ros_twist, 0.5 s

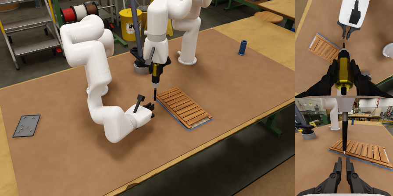R 438 -204 95, -41 89 -18, 91 42 0, 11. L 421 -159 294, -1 0 -100, -78 -63 1, 34. Camera 1214 -668 900, -67 39 -64, 51 86 -1

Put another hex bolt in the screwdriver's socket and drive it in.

right_twist: {linear: {x: 0.012, y: -0.027, z: 0.008}, angular: {x: -0.02, y: 0.01, z: 0.00}}
right_gripper: {position: 0.011}
left_twist: {linear: {x: 0.019, y: 0.040, z: -0.006}, angular: {x: 0.00, y: 0.00, z: -0.23}}
left_gripper: {position: 0.000}
